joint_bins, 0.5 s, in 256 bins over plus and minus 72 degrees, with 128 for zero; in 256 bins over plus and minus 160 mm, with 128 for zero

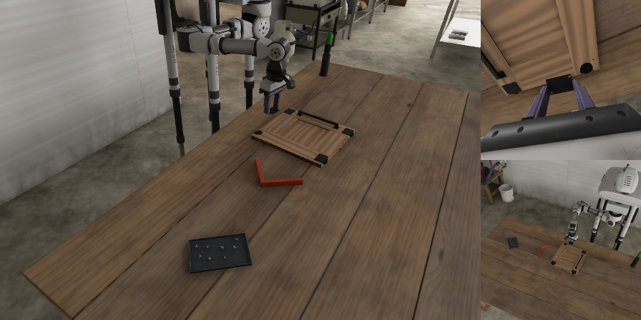R joints 107 91 -86 117 -85 96 20, 516 -319 95, -6 2 -100, -16 -99 -1, 45. Torso joints 564. Base. Camera 1023 -1296 672, -44 67 -60, 83 55 0

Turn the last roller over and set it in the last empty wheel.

139 127 129 121 125 126 103 92 128 128 128 128
